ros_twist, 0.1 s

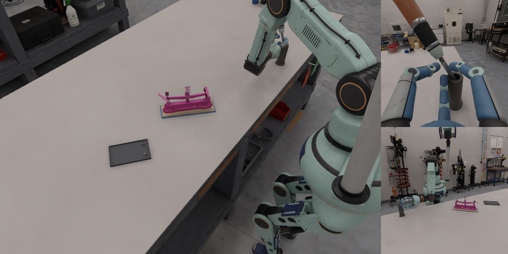R 393 -465 128, 0 -100 1, -83 0 -56, 21, tips 0 -18 147, 16 9 147, -17 8 146. Base. Camera -14 779 836, 42 -55 -73, -80 -60 -1

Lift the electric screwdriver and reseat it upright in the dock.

twist: {linear: {x: 0.000, y: 0.000, z: 0.000}, angular: {x: 0.00, y: 0.00, z: 0.00}}
gripper: {position: 0.011}
thumb: {thumb_x: 0.000, thumb_y: 0.000, thumb_z: 0.000}
index: {index_x: -0.013, index_y: -0.009, index_z: -0.002}
middle: {middle_x: 0.014, middle_y: -0.012, middle_z: -0.005}
cmd_vel: {linear: {x: 0.000, y: 0.000}, angular: {z: 0.00}}
